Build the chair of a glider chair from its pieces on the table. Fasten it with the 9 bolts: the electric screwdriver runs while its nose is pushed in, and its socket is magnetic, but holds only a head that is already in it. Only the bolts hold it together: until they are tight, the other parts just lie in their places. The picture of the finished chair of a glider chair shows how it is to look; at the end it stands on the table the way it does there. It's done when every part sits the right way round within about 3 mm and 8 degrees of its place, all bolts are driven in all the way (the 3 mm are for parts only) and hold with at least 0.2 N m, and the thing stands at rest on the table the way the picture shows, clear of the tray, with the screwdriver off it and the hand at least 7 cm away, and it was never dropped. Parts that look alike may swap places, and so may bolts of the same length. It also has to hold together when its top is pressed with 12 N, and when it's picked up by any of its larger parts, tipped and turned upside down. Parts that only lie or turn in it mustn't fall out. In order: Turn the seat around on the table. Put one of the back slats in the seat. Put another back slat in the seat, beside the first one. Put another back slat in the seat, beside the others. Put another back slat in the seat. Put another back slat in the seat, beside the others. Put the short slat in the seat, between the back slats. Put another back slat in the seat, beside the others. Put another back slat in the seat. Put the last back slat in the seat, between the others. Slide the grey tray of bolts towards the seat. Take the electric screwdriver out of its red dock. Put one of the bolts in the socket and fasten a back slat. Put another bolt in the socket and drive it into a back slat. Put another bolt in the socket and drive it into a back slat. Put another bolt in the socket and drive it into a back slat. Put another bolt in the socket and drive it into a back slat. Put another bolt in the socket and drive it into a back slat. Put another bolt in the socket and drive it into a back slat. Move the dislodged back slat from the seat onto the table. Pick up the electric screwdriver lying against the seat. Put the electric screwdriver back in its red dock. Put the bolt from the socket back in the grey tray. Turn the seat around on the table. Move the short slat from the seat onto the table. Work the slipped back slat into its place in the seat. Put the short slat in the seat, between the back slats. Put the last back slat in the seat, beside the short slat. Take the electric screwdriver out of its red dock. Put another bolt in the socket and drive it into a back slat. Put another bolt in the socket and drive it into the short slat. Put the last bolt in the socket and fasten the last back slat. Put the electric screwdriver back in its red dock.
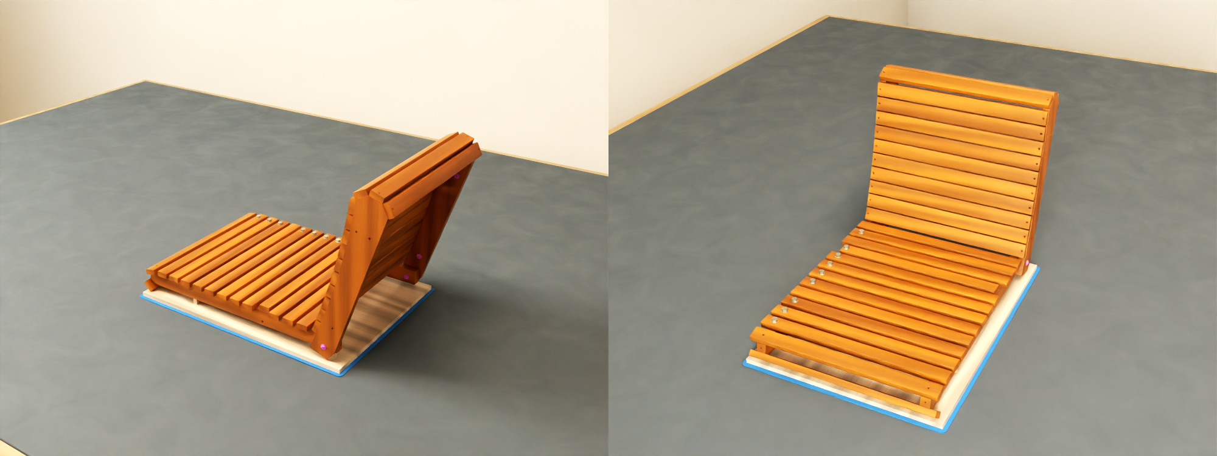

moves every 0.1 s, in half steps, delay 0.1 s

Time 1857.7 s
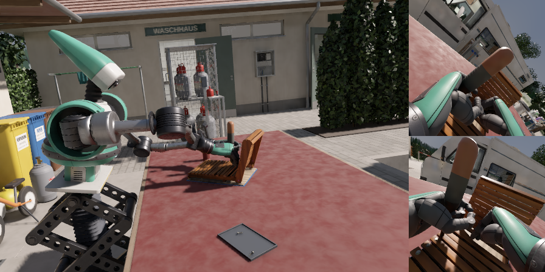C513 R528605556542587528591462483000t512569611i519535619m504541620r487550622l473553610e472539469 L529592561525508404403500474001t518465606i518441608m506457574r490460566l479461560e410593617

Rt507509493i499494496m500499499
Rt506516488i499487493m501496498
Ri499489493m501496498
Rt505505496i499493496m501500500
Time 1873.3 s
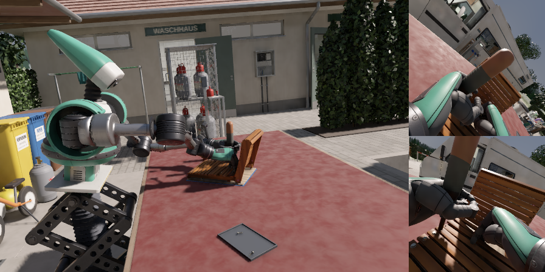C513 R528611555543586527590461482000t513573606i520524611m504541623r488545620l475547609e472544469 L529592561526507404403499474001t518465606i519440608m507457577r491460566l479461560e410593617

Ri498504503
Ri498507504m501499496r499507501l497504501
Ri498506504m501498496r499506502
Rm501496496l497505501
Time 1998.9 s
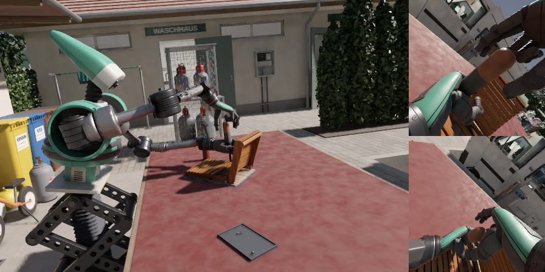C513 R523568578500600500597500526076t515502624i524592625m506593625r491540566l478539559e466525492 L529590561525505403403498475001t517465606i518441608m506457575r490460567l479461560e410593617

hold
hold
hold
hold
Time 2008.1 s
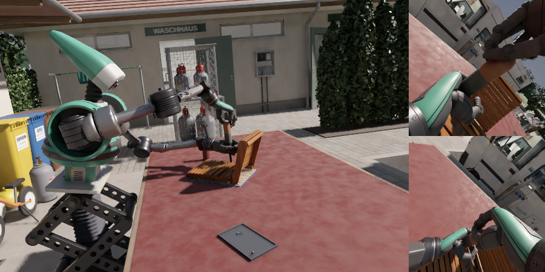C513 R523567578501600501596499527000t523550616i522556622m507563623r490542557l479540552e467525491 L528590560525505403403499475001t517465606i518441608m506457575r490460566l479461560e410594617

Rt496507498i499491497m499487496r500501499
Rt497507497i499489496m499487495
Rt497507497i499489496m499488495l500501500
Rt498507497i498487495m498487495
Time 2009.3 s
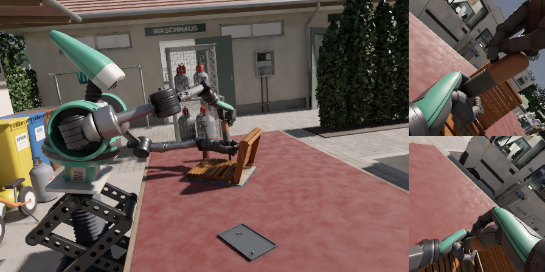C513 R524567578501600501596499527000t517563613i522545621m506551621r490543556l478542551e466525492 L528591560526505403403498474001t517464606i518441608m506456574r490461567l479462560e410594617

Rt501500500i498496498 Lr500498499
Rm499492497
R498502492i499496498
R500502488
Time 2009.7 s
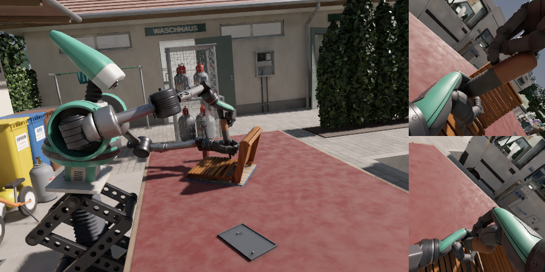C513 R524567578501600501596499527000t515565612i521544620m505549622r490543555l478542551e467525492 L528590560526505404403498474001t517464606i518441608m506457574r490460567l479461560e410594617

R502504487
R502506489t502499501
R502506489
R501506491
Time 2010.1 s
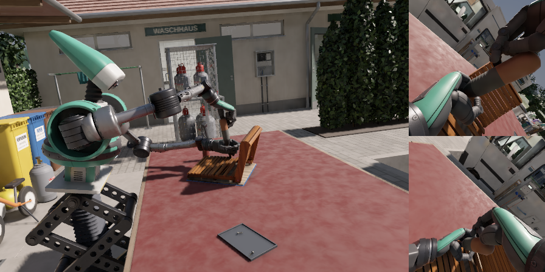C513 R525567577501600500596499526000t516566612i522543620m504548621r490543556l478542551e467525491 L528591560526505404403498474001t517464606i518441608m506457574r490460567l479461560e410594617

R500506488t501499501i499497499
R500506488
R502506487
R502508487m501495498e503496488
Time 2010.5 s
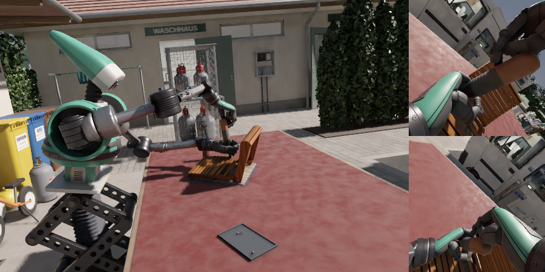C513 R525567576501600500596499526000t516568611i522544621m504546620r490543556l478542551e467525490 L528590560526505404403498474001t517464606i518441608m506456575r490460567l479462560e410594617

Rt501497502
hold
Rm500495497 Lr499499499
Ri498496498
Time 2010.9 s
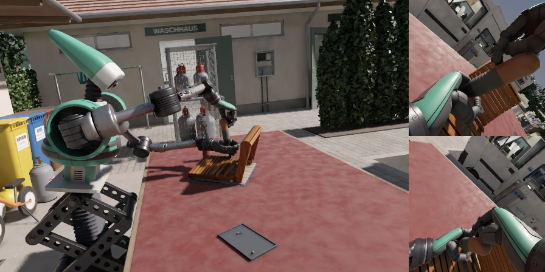C513 R526567575501600500597499526000t517568611i522543621m505545620r490543556l478542551e467524490 L528590560526505404403498474001t517464606i518441608m506456575r490460567l479461560e410593617

hold
Ri498495498m500496499
hold
Ri498495498 Lr501499499
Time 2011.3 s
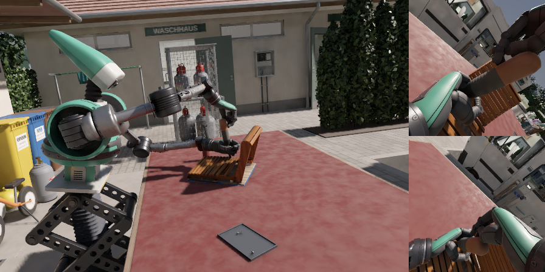C513 R526567575501600500597499526000t517569610i522544621m506543619r490543556l478542551e467524490 L528591560526505404403498474001t517464606i518441608m506457574r490461567l479462560e410593617

Rt499497503i498494498m499497499
hold
hold
Rt501498502m500497499
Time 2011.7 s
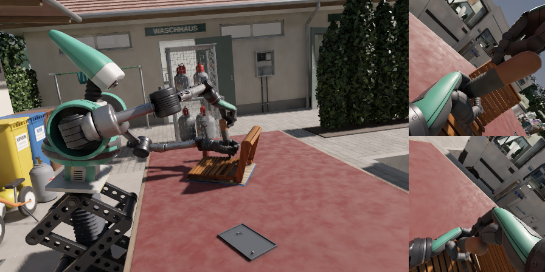C513 R526567574501600500597499526000t517570611i524544623m505542620r490543556l478542551e467524490 L528591560526505404403498474001t517464606i518441608m506457574r490460567l479462560e409593617

Rm500498499
R495496504500498500500t501500500m500499500 L500498493502502501500t501500500
Rt501500500 L495496492500500500500
hold
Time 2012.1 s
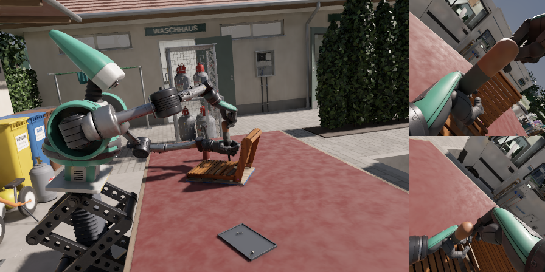C513 R527567573501600499597500525000t516568613i523542622m505539617r490543556l478542551e467524489 L529592562527504404404498473002t518466606i518441608m506457574r491460568l479463561e409594616

L494498494500498500500
L495494497l500499500
R494502506500500500500m500499500 Ll499498499
Lr499500499
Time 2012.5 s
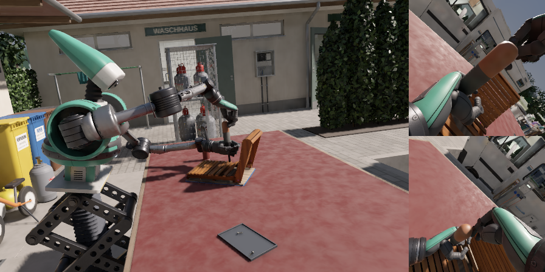C513 R527566573501600499597499526000t515568613i522540621m505539618r490543556l478542551e467524489 L528592562527503404404498473001t518465606i518441608m506457574r491460567l479462560e408595616

L501496496504500501500l500499499
Rt502501499 Ll500499499
R495502504m500500501
R497498501500500500500 L498496499500500500500l500499499
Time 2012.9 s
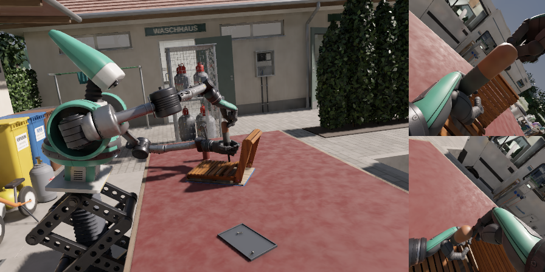C513 R527566573501600499597499525000t515568612i522541621m505539617r490543556l478542551e467524489 L528591562528503404404499472002t518466606i518441608m506457574r490461567l479462560e408595615

Ll500499500
Rt503500500
Ll500499499
Ll500499499
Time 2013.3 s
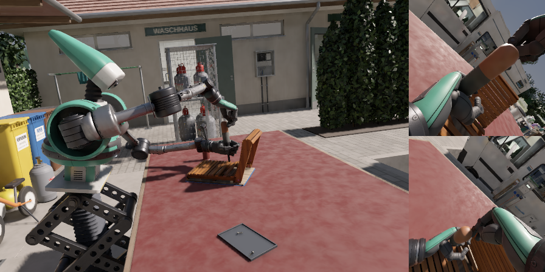C513 R527566574501600499597499525000t515568612i522540621m505539618r490543556l478542551e467524489 L528591562528502404404499472001t518465606i518441608m506457574r490460566l479462560e408595615

hold
L499498497r500499499
hold
hold
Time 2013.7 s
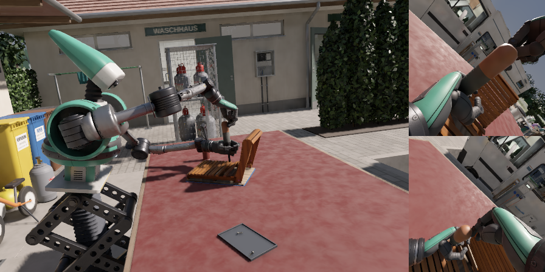C513 R527566573501600499597499525000t515568612i522541621m505539618r490543556l478542551e467524489 L528591562528502404404499472001t518465606i518441608m506457574r490460567l479462560e408595615

hold
hold
hold
hold
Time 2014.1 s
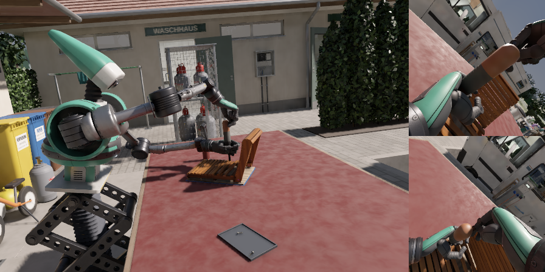C513 R527566573501600499597499525000t515569612i523542621m505539618r490543556l478542551e467524489 L528591563528501404404498472001t518465606i518441608m506457574r490460567l479462560e408595615

hold
hold
hold
R499502502
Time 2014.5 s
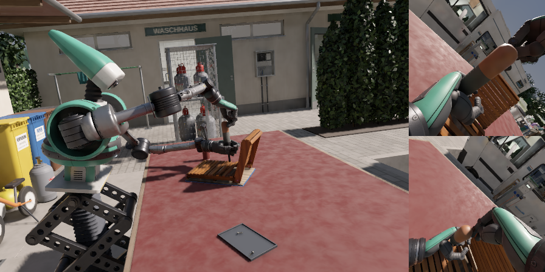C513 R527566573501600499597499525000t515568612i522540621m505539618r490543556l478542551e467524489 L528591562528502404404498472001t518465606i518441608m506457574r490460567l479461560e408595615

hold
hold
hold
hold
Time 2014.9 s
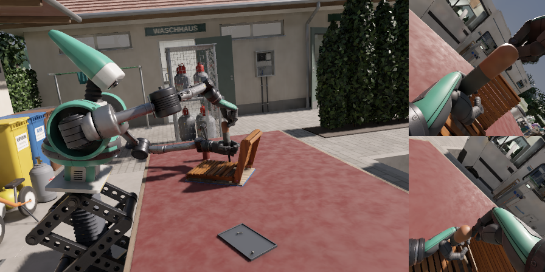C513 R527566573501600499597499525000t516568612i522540621m505539618r490543556l478542551e467524489 L528591562528502404404498472001t518465606i518441608m506457574r490460567l479462560e408595615

hold
hold
hold
hold
